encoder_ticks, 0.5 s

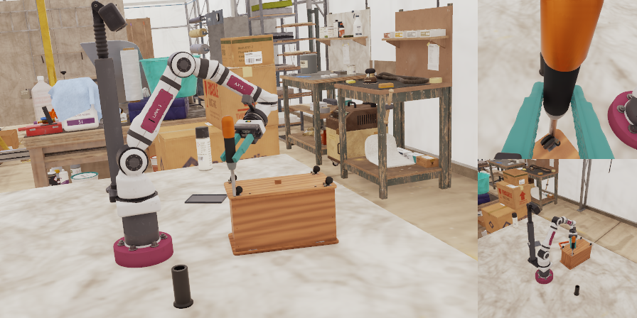R joints -3 28 96 -85 136 -83, 256 -119 288, -65 -58 -49, -66 75 0, 29. Camera -60 -1504 608, 23 95 -22, 96 -25 -8
2017,2367,3144,1084,3591,1106,29

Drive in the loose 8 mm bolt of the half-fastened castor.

2009,2347,3128,1030,3656,1046,0
